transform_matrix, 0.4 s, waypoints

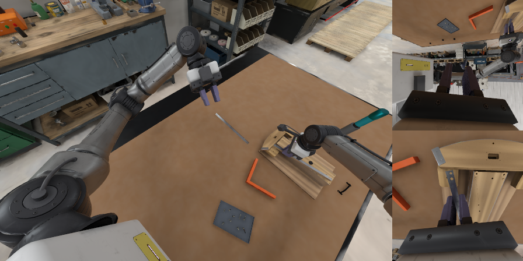R 648 -143 87, -1 6 -100, 100 5 -1, 10. L 472 197 339, -30 -71 -64, 85 -50 16, 24. Base. Head 40 60. Camera 211 43 660, 38 32 -87, 64 -77 0
right matrix: -0.045 0.999 -0.013 0.648 0.997 0.046 0.058 -0.143 0.058 -0.011 -0.998 0.087; gripper: 0.010
left matrix: 0.430 0.852 -0.298 0.472 0.497 -0.499 -0.710 0.197 -0.754 0.157 -0.638 0.339; gripper: 0.024
base: 0.000 0.000 0.000
head: 0.697 1.048

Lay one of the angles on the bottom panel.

right matrix: 0.149 0.989 0.005 0.665 0.989 -0.149 0.002 -0.155 0.003 0.005 -1.000 0.080; gripper: 0.008
left matrix: 0.431 0.852 -0.298 0.473 0.496 -0.499 -0.710 0.197 -0.754 0.158 -0.638 0.339
head: 0.695 1.048
